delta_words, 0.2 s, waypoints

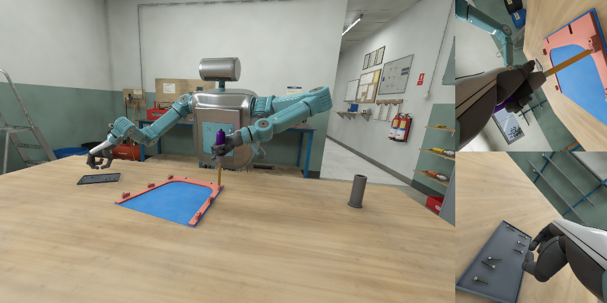R -553 322 872, 0 100 -8, -98 -1 -18, 0, tips 18 37 106, 18 57 108, 6 43 74. L -56 192 720, -65 37 -66, 70 -4 -72, 0, tips 65 -96 79, 21 -29 74, 5 -27 61. Base. Camera 353, 1 24 97, 100 -4 0

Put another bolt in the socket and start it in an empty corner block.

R right 0 open 1t500500500i500500500m500501500 L right 2 down 4 tipaway 0 open 1t500501501i501500493m501495496 B500500500
